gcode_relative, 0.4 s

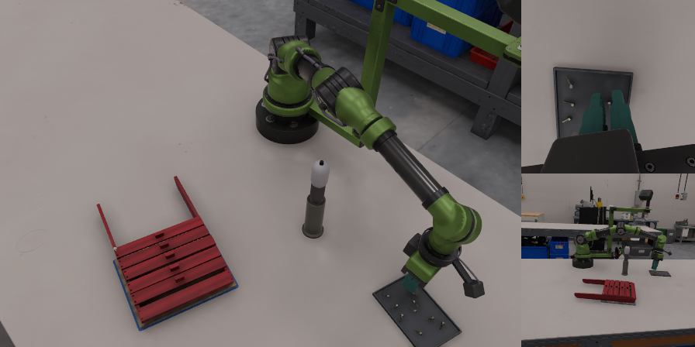R 173 532 39, -1 -14 -99, -100 -4 1, 11. Camera 744 731 910, -45 -51 -73, -75 67 0

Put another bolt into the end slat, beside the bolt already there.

G91 G1 X0.9 Y-0.8 Z-6.0 A0.3 B-0.3 C-0.5 S10.6
